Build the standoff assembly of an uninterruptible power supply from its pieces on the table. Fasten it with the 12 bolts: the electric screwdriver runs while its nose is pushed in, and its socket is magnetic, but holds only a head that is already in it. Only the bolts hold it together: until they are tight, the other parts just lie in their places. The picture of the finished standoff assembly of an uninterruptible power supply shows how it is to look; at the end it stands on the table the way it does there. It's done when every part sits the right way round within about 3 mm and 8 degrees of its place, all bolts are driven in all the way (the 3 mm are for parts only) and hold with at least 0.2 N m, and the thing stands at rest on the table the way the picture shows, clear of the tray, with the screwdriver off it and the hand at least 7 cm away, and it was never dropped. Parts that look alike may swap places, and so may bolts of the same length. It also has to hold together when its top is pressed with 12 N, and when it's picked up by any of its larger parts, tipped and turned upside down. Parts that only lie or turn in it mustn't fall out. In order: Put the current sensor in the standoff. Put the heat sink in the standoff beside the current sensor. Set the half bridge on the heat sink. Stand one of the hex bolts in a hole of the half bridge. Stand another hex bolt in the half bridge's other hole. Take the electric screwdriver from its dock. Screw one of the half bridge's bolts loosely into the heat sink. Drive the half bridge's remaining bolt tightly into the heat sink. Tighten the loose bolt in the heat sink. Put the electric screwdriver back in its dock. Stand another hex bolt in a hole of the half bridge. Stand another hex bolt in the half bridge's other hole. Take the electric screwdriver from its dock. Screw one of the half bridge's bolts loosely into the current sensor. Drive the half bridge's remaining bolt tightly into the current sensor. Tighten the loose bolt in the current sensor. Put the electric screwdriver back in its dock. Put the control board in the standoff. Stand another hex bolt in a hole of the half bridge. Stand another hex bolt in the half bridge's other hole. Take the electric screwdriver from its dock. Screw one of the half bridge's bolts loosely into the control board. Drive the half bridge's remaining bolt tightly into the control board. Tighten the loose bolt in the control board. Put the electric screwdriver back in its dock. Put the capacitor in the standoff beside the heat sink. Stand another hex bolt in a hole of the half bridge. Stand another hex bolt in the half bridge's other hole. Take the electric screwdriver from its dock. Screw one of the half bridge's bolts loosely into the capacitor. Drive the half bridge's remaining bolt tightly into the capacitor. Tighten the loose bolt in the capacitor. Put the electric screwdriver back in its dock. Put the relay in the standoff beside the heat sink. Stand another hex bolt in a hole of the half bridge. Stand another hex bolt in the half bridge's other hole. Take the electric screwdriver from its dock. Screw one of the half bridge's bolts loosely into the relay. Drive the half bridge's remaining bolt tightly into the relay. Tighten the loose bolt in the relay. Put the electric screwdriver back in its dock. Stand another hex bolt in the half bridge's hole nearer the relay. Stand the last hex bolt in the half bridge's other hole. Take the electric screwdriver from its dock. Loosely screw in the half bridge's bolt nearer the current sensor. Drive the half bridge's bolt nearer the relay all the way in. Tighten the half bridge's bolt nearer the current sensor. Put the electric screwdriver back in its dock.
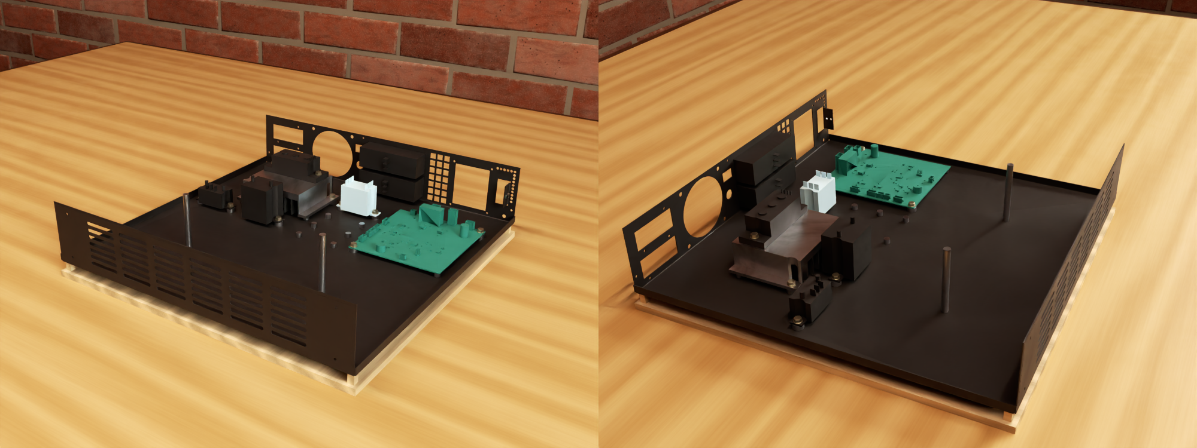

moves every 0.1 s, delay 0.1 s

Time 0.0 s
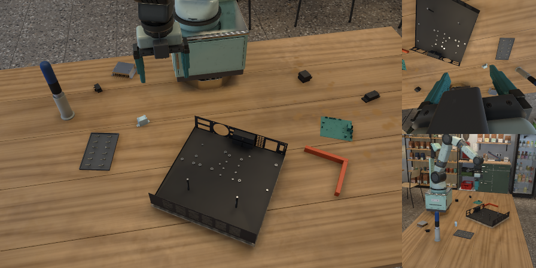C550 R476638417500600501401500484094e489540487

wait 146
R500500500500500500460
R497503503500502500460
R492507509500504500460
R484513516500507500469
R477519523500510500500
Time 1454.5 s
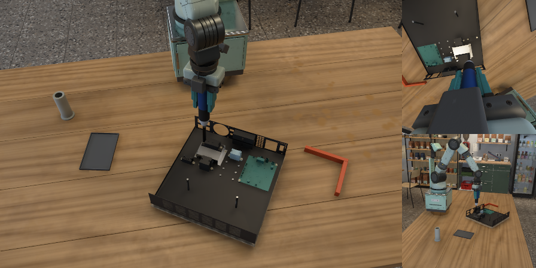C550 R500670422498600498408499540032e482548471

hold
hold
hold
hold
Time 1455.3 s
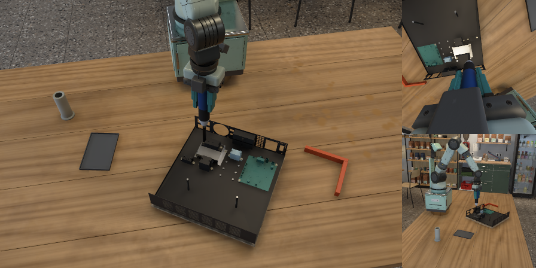C550 R500670422498600497408499540032e482548471

hold
hold
hold
hold
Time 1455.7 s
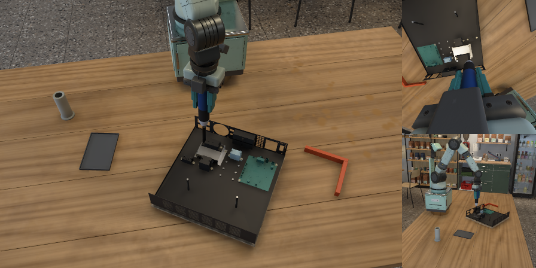C550 R500670422498600497408499540032e482548471

hold
R500502501
hold
hold
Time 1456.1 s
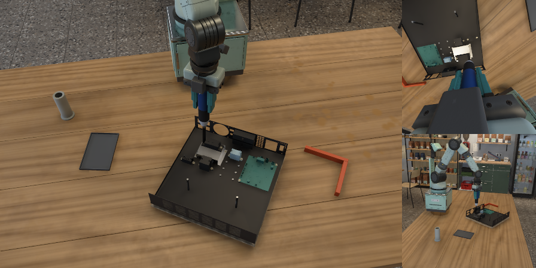C550 R500670422498600497408499540032e482548471

hold
hold
hold
hold
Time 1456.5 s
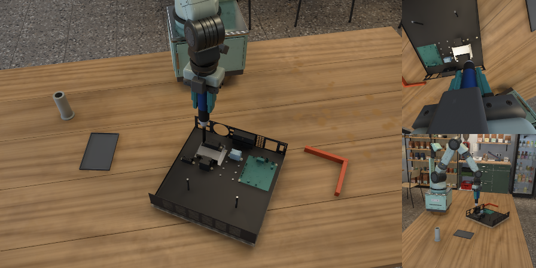C550 R500671422498600497408499540032e482548471

hold
hold
hold
hold
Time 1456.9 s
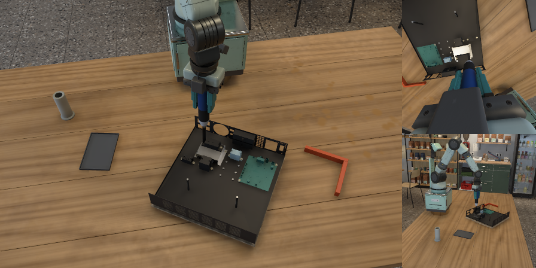C550 R500671422498600497408499540032e482548471

hold
R500502500
R500503500
hold
